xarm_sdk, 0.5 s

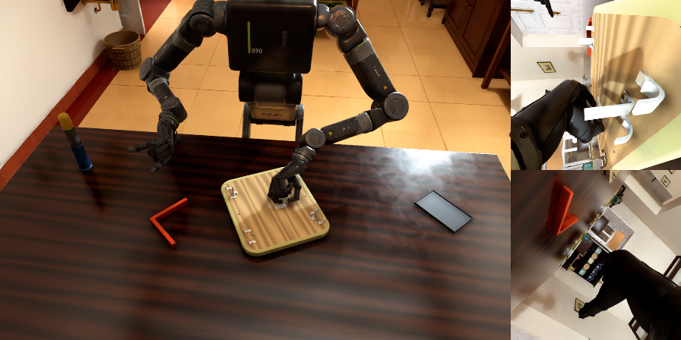R 465 -347 167, 77 -64 -5, 64 77 -8, 71, tips 15 -12 123, 16 105 123, 6 43 74, -10 40 66, -21 39 60. L 482 90 35, 75 17 -64, -33 94 -13, 5, tips 18 -32 107, 18 -62 108, 6 -44 74, -10 -40 66, -21 -39 59. Base. Camera 1298 92 943, -73 -9 -68, -11 99 -1
right.set_servo_cartesian([464.9, -346.7, 167.5, -123.2, 84.4, -163.1])
right.set_gripper_position(632)
right.move_thumb(14.9, -11.9, 123.0)
right.move_index(15.5, 105.5, 123.3)
right.move_middle(5.9, 43.3, 74.2)
right.move_ring(-9.6, 40.3, 66.4)
right.move_little(-20.9, 38.7, 59.8)
left.set_servo_cartesian([481.7, 90.5, 35.4, -168.1, 49.5, -151.6])
left.set_gripper_position(48)
left.move_thumb(17.7, -32.3, 106.8)
left.move_index(17.9, -61.7, 107.8)
left.move_middle(6.5, -43.8, 73.9)
left.move_ring(-9.8, -40.0, 65.8)
left.move_little(-21.2, -38.7, 59.4)
base.move(0.0, 0.0, 0.0)

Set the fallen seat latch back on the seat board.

right.set_servo_cartesian([464.9, -346.6, 167.5, -122.6, 84.3, -162.4])
right.set_gripper_position(635)
right.move_thumb(14.8, -12.1, 122.9)
right.move_index(15.4, 105.5, 123.2)
right.move_middle(5.9, 43.3, 74.1)
right.move_ring(-9.7, 40.5, 66.2)
right.move_little(-20.6, 38.7, 59.8)
left.set_servo_cartesian([484.2, 92.2, 35.8, -168.1, 49.4, -151.6])
left.set_gripper_position(47)
left.move_index(18.5, -61.7, 107.8)
left.move_middle(6.4, -43.9, 74.1)
left.move_ring(-9.8, -40.0, 65.7)
left.move_little(-20.9, -39.2, 58.9)
base.move(0.0, -0.1, 0.0)
